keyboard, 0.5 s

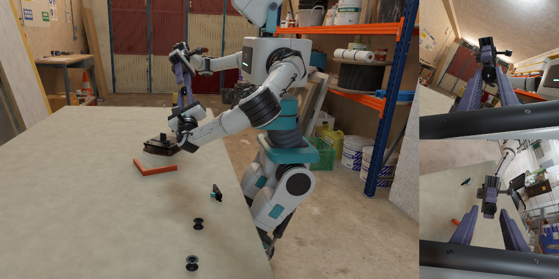R -91 193 1195, 12 46 -88, -54 -71 -45, 44. L -84 209 1157, -12 -45 88, 83 -53 -16, 27. Base. Camera 491, 1 32 95, 100 -4 0

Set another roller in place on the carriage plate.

R> d1 f1 s5 L> x27
